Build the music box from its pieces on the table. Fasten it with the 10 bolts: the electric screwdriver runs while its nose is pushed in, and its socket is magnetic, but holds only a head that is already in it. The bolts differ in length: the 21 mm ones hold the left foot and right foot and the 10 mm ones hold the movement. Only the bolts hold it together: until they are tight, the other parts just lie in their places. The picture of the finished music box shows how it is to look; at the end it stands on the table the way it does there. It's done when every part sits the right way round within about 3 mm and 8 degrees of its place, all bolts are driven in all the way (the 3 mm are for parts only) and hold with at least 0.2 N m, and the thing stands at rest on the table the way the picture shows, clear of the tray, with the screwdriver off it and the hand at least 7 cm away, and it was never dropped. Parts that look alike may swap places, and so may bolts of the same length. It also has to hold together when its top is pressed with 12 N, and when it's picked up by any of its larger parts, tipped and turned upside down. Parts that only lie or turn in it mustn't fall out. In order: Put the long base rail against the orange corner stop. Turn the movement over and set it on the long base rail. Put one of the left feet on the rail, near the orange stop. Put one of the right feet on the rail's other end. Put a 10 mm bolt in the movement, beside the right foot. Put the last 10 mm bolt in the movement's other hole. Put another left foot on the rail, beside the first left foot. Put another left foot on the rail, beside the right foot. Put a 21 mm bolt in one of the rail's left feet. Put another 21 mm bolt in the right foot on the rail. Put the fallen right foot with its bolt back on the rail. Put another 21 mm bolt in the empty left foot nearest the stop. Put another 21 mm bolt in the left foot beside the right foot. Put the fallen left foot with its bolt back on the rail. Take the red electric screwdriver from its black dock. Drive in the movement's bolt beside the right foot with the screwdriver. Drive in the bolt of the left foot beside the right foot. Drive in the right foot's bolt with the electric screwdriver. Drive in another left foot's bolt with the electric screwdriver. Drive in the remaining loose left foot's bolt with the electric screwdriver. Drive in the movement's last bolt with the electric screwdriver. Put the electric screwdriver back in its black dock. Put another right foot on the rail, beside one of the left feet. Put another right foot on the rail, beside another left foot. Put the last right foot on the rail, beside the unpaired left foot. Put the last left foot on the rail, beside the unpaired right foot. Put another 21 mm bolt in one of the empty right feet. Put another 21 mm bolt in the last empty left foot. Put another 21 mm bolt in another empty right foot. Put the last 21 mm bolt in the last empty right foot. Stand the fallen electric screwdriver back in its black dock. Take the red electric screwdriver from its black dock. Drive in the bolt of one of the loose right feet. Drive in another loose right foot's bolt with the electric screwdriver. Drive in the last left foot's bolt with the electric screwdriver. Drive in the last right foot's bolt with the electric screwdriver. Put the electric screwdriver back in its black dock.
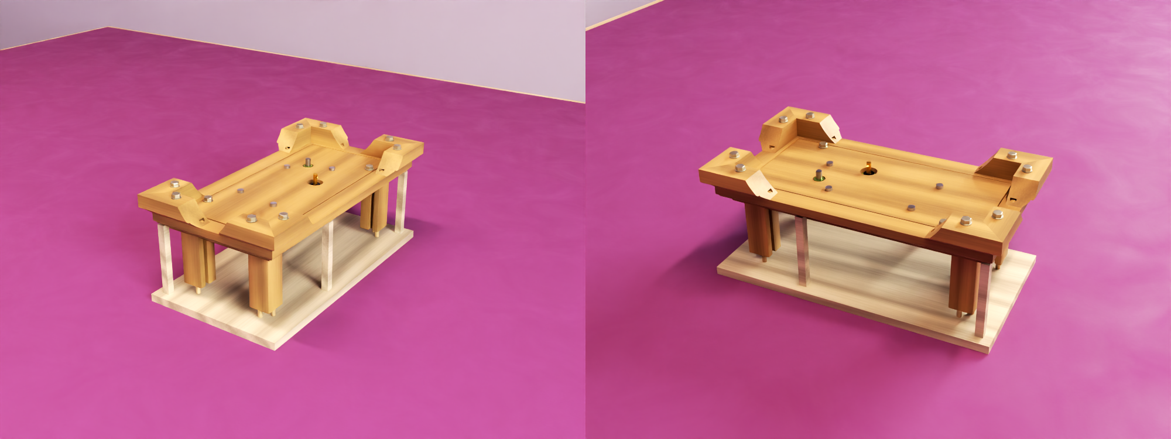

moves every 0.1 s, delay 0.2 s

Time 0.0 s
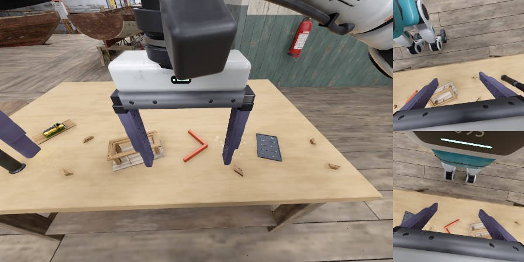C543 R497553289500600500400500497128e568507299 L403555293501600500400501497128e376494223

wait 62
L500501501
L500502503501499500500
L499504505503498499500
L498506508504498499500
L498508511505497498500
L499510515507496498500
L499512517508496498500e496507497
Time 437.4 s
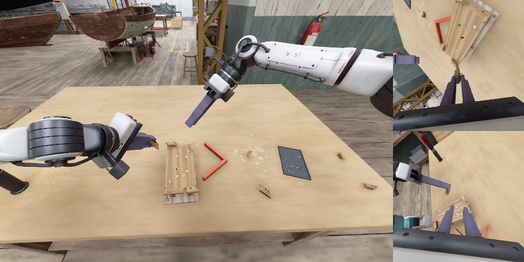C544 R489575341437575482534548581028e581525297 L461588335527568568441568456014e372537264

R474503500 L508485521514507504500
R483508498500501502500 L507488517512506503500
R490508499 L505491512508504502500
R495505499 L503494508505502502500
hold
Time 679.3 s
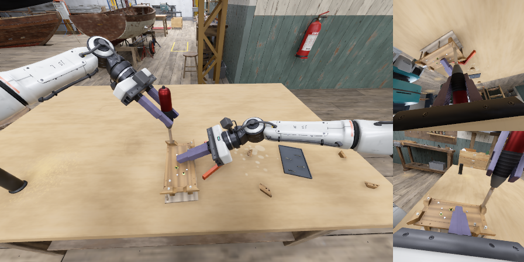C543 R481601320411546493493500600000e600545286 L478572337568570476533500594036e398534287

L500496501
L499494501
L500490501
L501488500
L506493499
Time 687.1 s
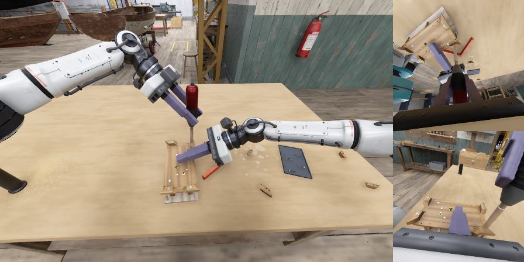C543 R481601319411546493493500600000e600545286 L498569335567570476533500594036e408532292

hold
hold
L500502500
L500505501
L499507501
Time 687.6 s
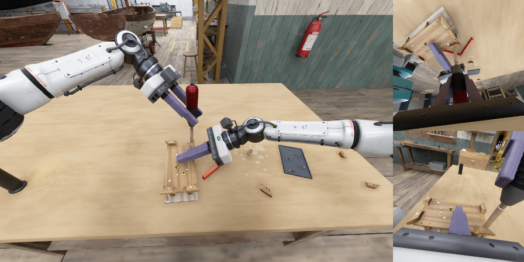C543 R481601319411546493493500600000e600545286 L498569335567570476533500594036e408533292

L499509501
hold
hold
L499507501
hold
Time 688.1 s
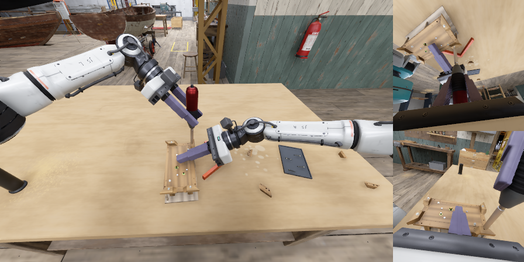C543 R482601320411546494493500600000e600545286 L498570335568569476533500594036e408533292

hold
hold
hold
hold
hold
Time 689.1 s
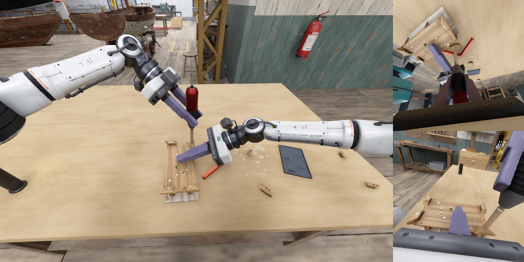C543 R481601320411546494493500600000e600545286 L498570335568569476533500594036e407533292

L500507501
L499508501
hold
hold
L500508501
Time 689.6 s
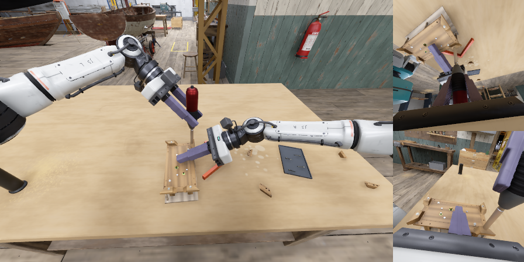C543 R482601320411546494493500600000e600545286 L498571335568569476533500594036e407534292

hold
hold
L500508501
hold
hold
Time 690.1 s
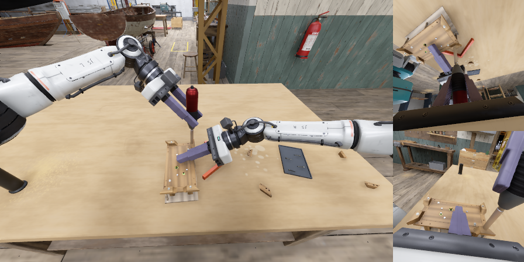C543 R482601320411546494493500600000e600545286 L498571335568569476533500594036e407534292

L499508501
hold
L500508501
hold
L500508501
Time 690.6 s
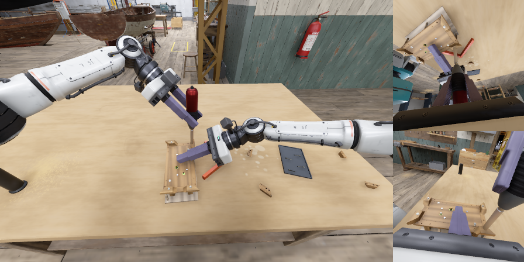C543 R481601320411546494493500600000e600545286 L498571335568569476533500594036e407534292

hold
L499509501
hold
L500508501
hold
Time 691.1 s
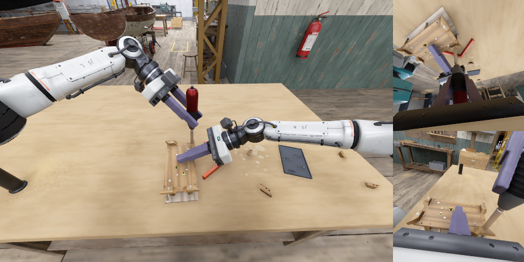C543 R482601320411546494493500600000e600545286 L498571335568569476533500594036e407534292

L500508501
hold
hold
hold
hold
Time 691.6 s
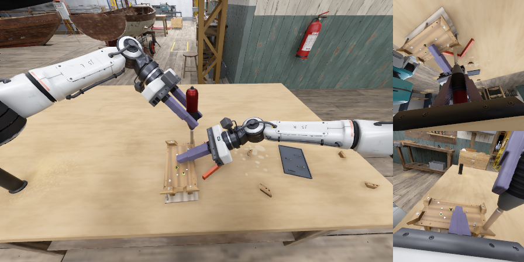C543 R481601320411546494493500600000e600545286 L498571335568570476533500594036e407534292

hold
hold
hold
L500508501
hold
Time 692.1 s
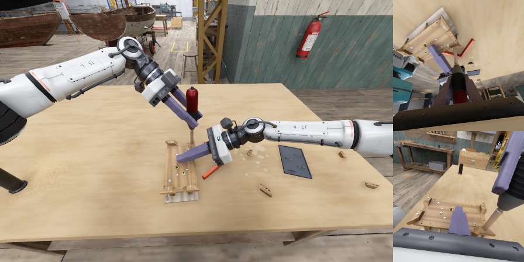C543 R481601319411546494493500600000e600545286 L498571335568570476533500594036e407534292

hold
hold
hold
hold
hold
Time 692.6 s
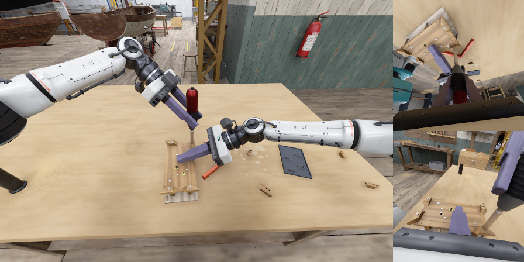C543 R481601320411546494493500600000e600545286 L498572335568570476533500594036e407534292

hold
Le501513501
hold
hold
hold
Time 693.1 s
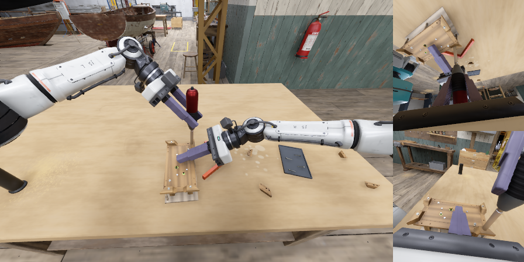C543 R481601320411546494493500600000e600545286 L498572335568570476533500594036e408536292

hold
hold
L500508501
hold
hold
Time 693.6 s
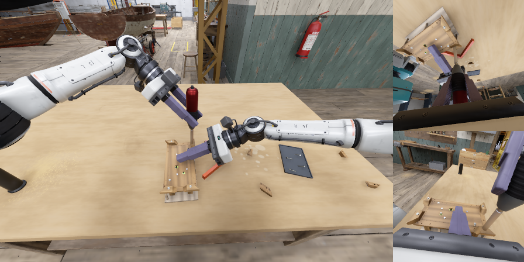C543 R482600320411546494493500600000e600544286 L498571335568570476533500594036e408536292

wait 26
L500506501
L499503501
L499500501
L500497501
L500495501
L499492501
L499490500
L499491499
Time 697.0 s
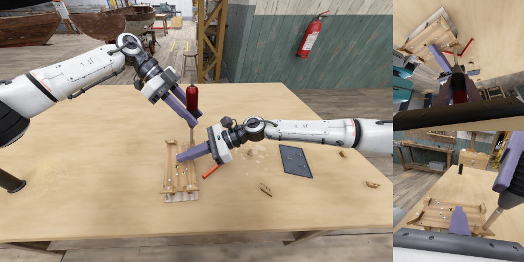C543 R481600319411546493493500600000e600544286 L498569335568570476533501594036e408535292

L498494497
L495494494
L493497491
L493501490
L495506492
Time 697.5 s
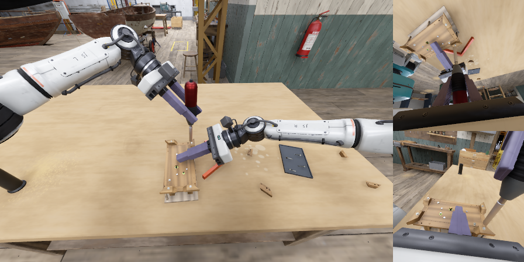C543 R481600319411546493493500600000e600544286 L497565333567570477533500594036e405533290

L497509496
L499509499
L499506500
L499504500
hold
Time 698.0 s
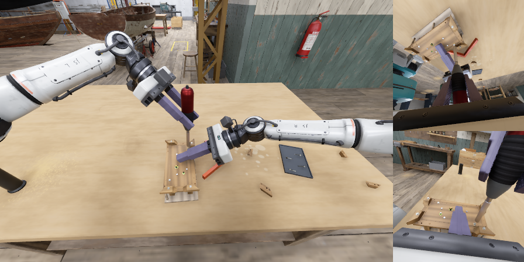C543 R482600319411546493493500600000e600544286 L495569330567570476533500594036e402535289

hold
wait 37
L499500501
hold
L500501500
L500501500
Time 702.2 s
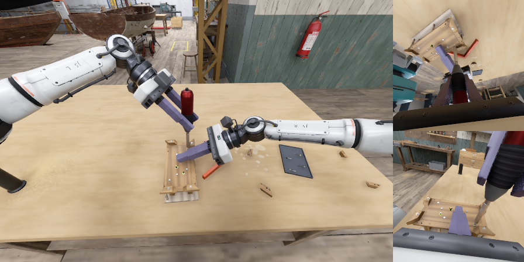C543 R481600319411546494493500600000e600544286 L495570330567570476533500594036e402536289

L500502501
L499502501
L500502500
L500501500
L500501500
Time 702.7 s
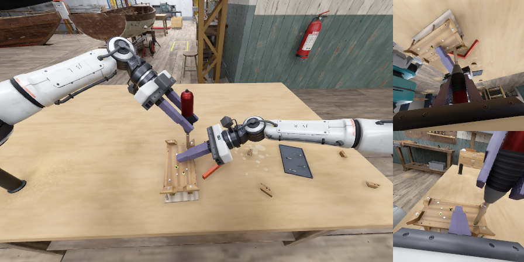C543 R481600319411546493493500600000e600544286 L495571330567570476533500594036e402536289

hold
L499501500
L499500501
hold
hold
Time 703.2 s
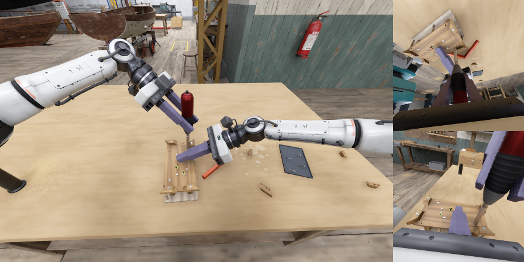C543 R481600319411546494493500600000e600544286 L495572330568570476533500594036e401537289

hold
hold
L500502501
L500505501
L499506501
L499508501
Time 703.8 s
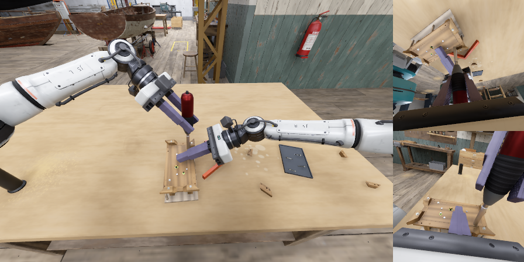C543 R482600319411546494493500600000e600544286 L495572330568570476533500594036e402537289

hold
hold
hold
hold
L499506501
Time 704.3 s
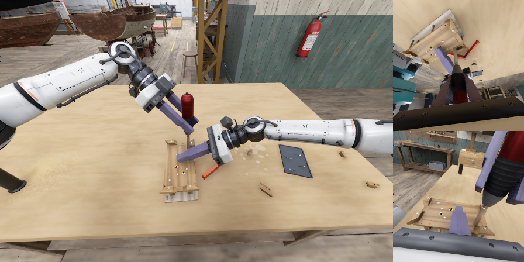C543 R482600320411546494493500600000e600544286 L495573330568569476533500594036e402538289

hold
hold
hold
hold
hold
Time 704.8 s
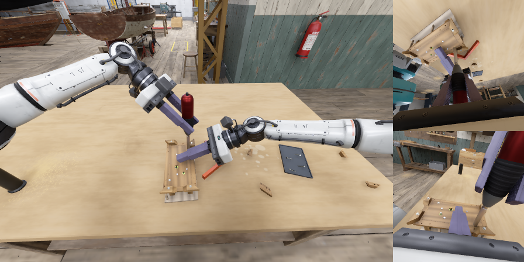C543 R482600320411546494493500600000e600544286 L495573330568569476533500594036e402538289

hold
hold
hold
L499506501
hold
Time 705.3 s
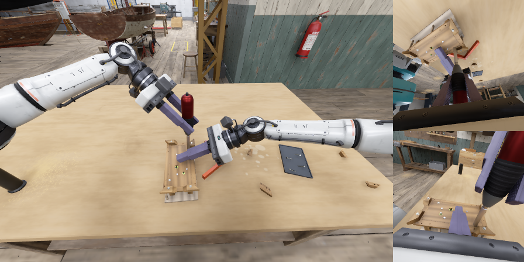C543 R482600320411546494493500600000e600544286 L495573330568569476533500594036e401538289

L499506501
L499507501
hold
hold
hold
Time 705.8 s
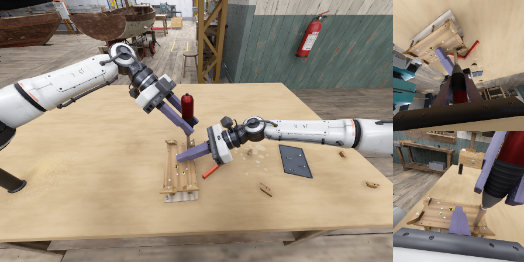C543 R482600320411546494493500600000e600544286 L495574330568569476533500594036e401538289

L499507501
hold
hold
hold
hold
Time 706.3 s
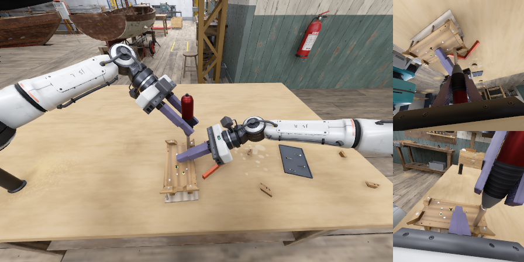C543 R482600320411546494493500600000e600544286 L495574330568569476533500594036e401538289

hold
hold
L499507501
hold
L499507501
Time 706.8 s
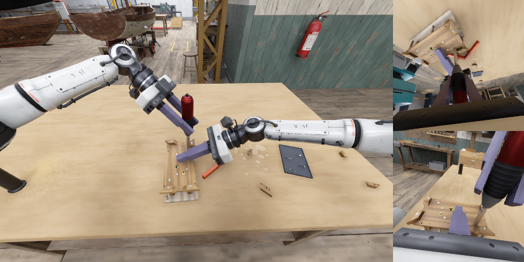C543 R482600320411546494493500600000e600544286 L495574330568569476533500594036e401538289

L499508501
hold
hold
hold
hold
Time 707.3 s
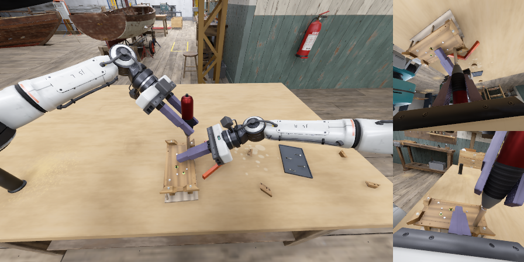C543 R482600320411546494493500600000e600544286 L495574331568569477532500595036e401538289

hold
hold
Le501507500
L500509501
hold
hold
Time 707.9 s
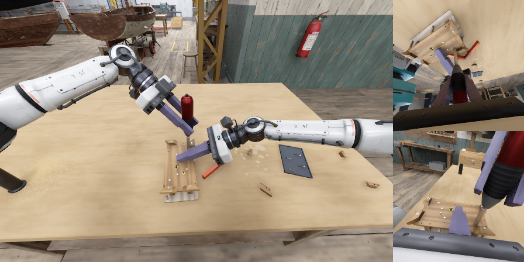C543 R482600320411546494493500600000e600544286 L495574330568569476533500594036e402540289

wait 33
L499508501
L499506501
L499503501
L499500501
L499498501
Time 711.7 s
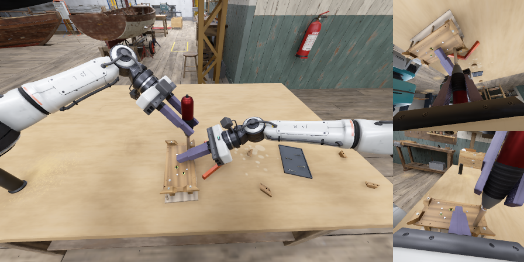C543 R481601320411546493493500600000e600544286 L495574330568569476533500594036e402540289

L499495501
L499490501
L499483501
L499480501
L498480500
